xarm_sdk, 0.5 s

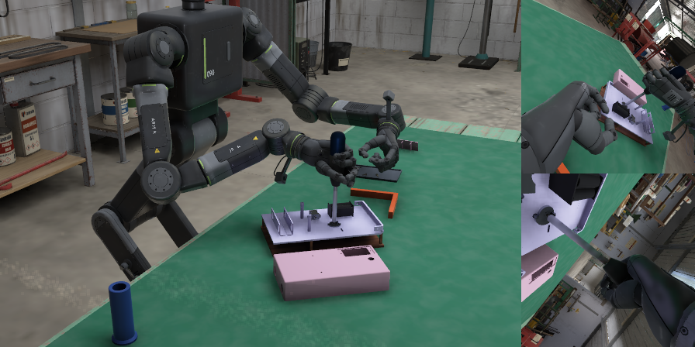R 543 -205 181, 70 -70 -12, 69 71 -15, 0, tips 17 48 122, 23 58 124, 5 51 124, -10 37 74, -23 36 72. L 497 55 134, -46 -84 -28, -89 43 17, 2, tips 18 -34 106, 18 -60 108, 6 -43 74, -10 -40 66, -21 -39 59. Base. Camera 1030 -1446 719, -46 81 -37, 87 49 -1
right.set_servo_cartesian([543.0, -204.8, 180.6, -128.0, 79.2, -172.6])
right.set_gripper_position(0)
right.move_thumb(16.6, 47.9, 122.3)
right.move_index(23.5, 58.4, 123.8)
right.move_middle(5.4, 50.8, 124.5)
right.move_ring(-9.8, 36.9, 74.5)
right.move_little(-22.9, 35.7, 72.3)
left.set_servo_cartesian([496.7, 54.7, 134.2, 148.6, -71.0, -85.9])
left.set_gripper_position(20)
left.move_thumb(17.9, -34.2, 106.1)
left.move_index(18.1, -60.1, 107.7)
left.move_middle(6.4, -43.0, 74.0)
left.move_ring(-10.1, -40.0, 65.6)
left.move_little(-21.0, -39.4, 59.1)
base.move(0.0, 0.0, 0.0)

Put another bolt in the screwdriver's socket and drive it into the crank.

right.set_servo_cartesian([546.7, -203.0, 180.4, -126.9, 78.9, -171.4])
right.set_gripper_position(3)
right.move_thumb(16.3, 52.6, 120.5)
right.move_index(23.1, 56.1, 123.4)
right.move_middle(5.4, 47.8, 123.0)
right.move_ring(-10.3, 40.6, 66.0)
right.move_little(-21.4, 38.9, 60.0)
left.set_servo_cartesian([496.7, 54.5, 134.2, 148.6, -71.1, -85.9])
left.set_gripper_position(26)
left.move_index(17.8, -60.3, 107.7)
left.move_middle(6.3, -43.3, 73.6)
left.move_ring(-10.2, -40.0, 65.5)
left.move_little(-21.0, -39.5, 59.0)
base.move(0.0, -0.1, 0.0)
